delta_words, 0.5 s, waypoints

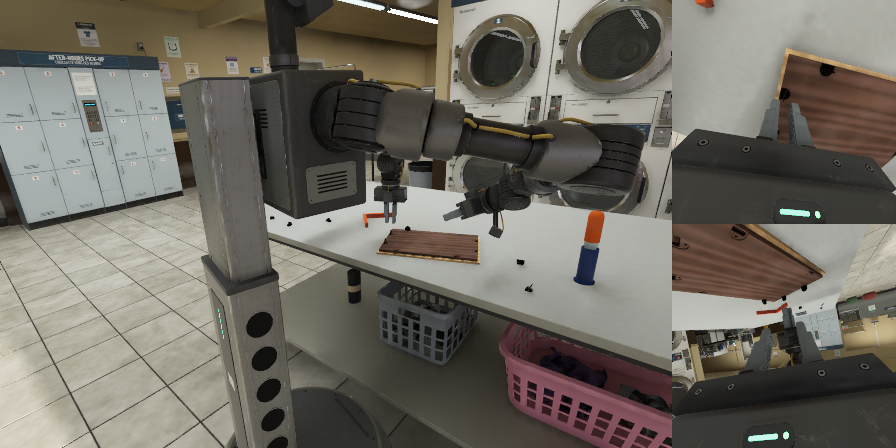R 328 336 1005, -47 50 73, -84 0 -55, 34. L 179 420 1241, 0 100 0, 93 0 -36, 14. Base. Camera 492, -2 32 95, 100 5 0

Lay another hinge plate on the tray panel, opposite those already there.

R up 1 tipaway 0 L up 2 near 1 tipaway 0 B500500500
